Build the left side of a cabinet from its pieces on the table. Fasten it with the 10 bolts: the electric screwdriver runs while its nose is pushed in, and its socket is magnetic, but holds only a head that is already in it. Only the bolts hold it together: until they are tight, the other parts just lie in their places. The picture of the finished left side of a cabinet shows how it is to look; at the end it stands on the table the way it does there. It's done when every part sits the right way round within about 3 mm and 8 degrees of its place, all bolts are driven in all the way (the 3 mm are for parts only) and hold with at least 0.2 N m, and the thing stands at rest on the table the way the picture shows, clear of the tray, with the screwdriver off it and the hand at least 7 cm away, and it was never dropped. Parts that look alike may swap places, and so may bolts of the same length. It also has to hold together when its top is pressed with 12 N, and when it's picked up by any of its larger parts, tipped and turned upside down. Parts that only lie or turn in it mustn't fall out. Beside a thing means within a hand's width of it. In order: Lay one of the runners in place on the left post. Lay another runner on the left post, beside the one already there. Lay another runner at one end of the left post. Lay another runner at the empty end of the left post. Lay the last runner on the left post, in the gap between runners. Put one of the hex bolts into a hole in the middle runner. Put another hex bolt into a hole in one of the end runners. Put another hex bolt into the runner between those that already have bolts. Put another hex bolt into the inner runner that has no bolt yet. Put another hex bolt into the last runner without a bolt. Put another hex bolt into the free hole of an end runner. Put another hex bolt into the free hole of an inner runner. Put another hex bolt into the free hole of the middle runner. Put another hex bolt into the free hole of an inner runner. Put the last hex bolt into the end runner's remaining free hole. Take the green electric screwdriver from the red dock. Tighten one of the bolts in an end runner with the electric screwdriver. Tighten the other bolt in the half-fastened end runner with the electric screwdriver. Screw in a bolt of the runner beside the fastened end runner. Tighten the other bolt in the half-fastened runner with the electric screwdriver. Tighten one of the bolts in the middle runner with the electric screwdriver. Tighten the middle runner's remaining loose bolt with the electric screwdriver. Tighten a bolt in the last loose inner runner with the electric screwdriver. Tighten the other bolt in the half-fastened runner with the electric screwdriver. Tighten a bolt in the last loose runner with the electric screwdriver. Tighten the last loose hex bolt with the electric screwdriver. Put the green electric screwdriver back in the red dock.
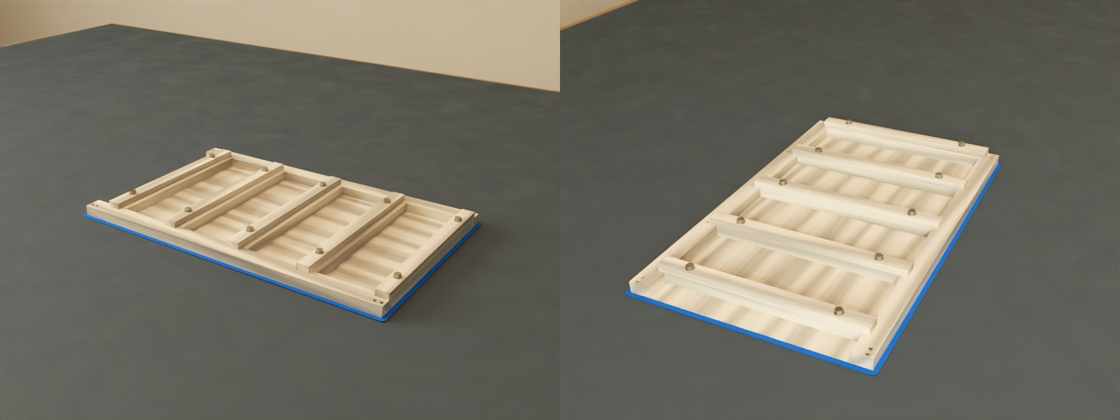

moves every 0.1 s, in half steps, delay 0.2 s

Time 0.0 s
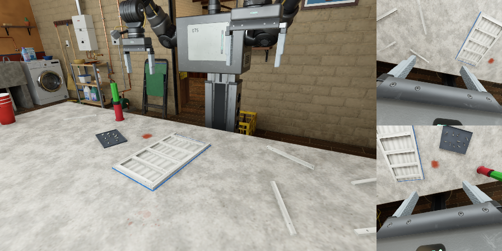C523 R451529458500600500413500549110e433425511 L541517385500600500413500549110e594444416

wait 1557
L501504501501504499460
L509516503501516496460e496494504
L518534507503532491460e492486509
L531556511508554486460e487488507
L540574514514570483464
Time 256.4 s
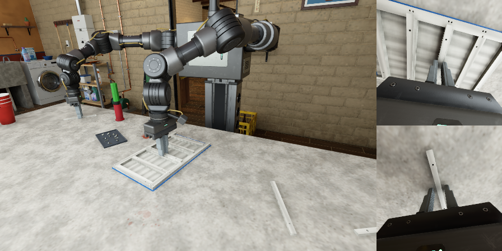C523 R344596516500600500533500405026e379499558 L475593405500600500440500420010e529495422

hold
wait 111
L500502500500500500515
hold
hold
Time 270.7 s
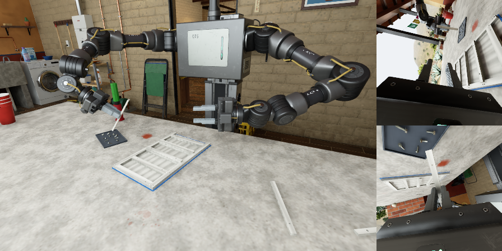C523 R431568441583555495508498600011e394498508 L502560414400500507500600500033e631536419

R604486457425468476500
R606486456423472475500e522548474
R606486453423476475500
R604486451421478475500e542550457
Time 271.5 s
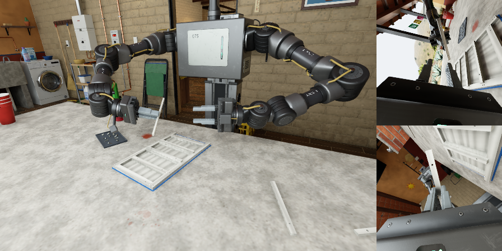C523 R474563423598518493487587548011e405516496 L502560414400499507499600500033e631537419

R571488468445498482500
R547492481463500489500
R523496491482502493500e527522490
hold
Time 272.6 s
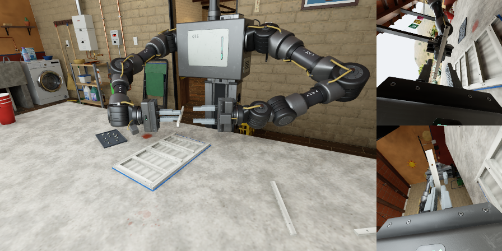C523 R492560415600500492500600500011e424531485 L502560414400499507499600500033e631537419

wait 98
R496502504506500503500 L506498500501500499500
R490506516514500508500 L517496500501500496500
R480510531528502520500 L530492498507498490500
R468514550548504531500 L541484498517498477500
R457520564562510539500 L545476497527494464510
R450524574570516546500 L541468496535490450500
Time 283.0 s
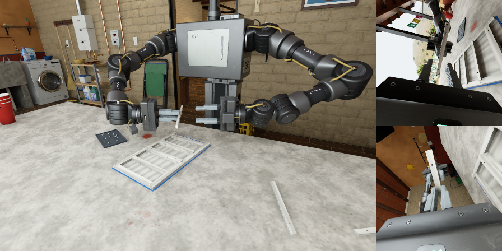C523 R491561418599507492494599510011e419525485 L505559414400502507502600502033e634534420

R447526577572522549500e459358536 L535466496539484443500
R444524577571528551500e459382547 L534464494541478442500
R452524571567534549500e466412548 L537466494538474442500
R465524561564540549500e479434535 L537462491536468440500
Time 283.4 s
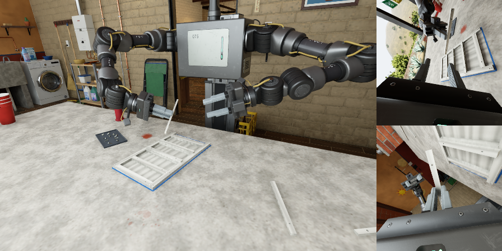C523 R481566431592538492472579555011e409497490 L513554413405531504531592525043e641519420

R492526540560544551500e499462510 L537460488534464440500
R520532511555550552500e528484474 L538460490529460442500
R544538487551554551500 L540462491527456445500
R556540471546560551500 L538462490521454448500e416396474
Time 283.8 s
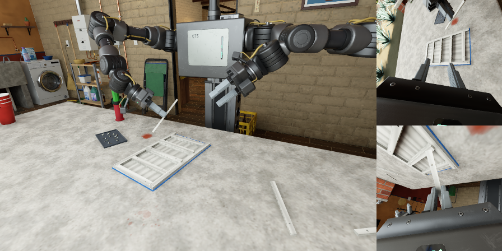C523 R475571443572569494473536589011e404483498 L521546411424565498554565554043e636502414

R562538466537562551500 L534466491517458455500e422394485
R565538466531566554500 L525472494510468465500e441408498
R565534466524568552500 L516482498506482477500
R563534464519568549500 L507494501503492489500
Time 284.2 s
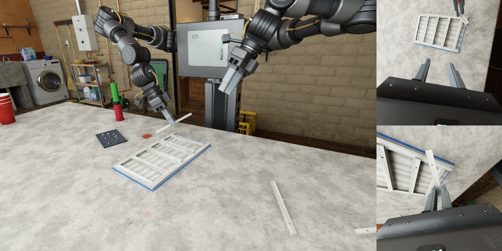C523 R484579439542591497506500600011e421480483 L529539409452587491551536578043e622483409

R556528466512560542500e643526447 Le492486500
R542522477506544531500
R525512489503526520500
R510506496500512508500
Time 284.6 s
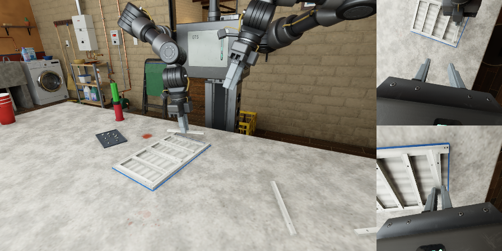C523 R495585432509600500550496587011e451482470 L531537409462592489547529584043e617476410

hold
hold
R503500500
hold
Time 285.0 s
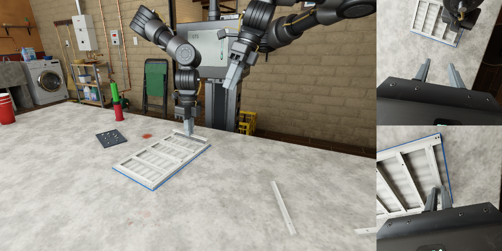C523 R498587431500600500560500580011e460484467 L531537409462592489547529583043e617475410

hold
hold
hold
hold
hold
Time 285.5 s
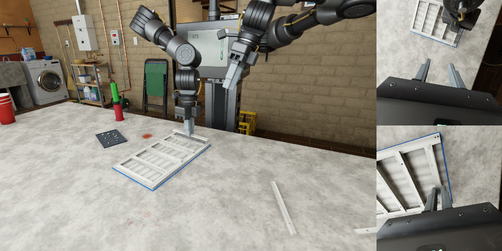C523 R499587431500600500560500580011e460484467 L531537409462592489547529583043e617475410

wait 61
R499502501e496510499
R493510504
R489518509e482526499
R482524513e476532499
R483524511
R489518509
